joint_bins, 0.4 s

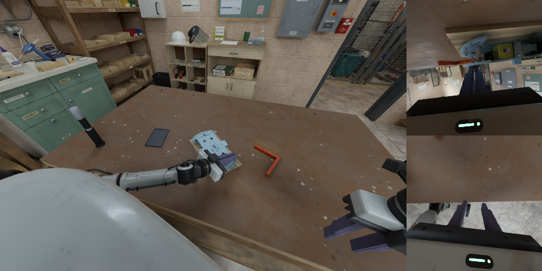R joints 105 51 -108 120 -85 80 62, 386 -205 143, 0 0 -100, 9 -100 0, 44. L joints 9 42 -43 110 -21 -26 -119, 549 143 56, 88 -36 -31, 38 93 0, 6. Torso joints 343. Base. Head 33 43. Camera 140 45 557, 61 40 -68, 54 -84 0

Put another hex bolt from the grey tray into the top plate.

128 128 128 128 128 128 128 88 128 127 128 127 127 129 128 0 128 128 128 128 128 128
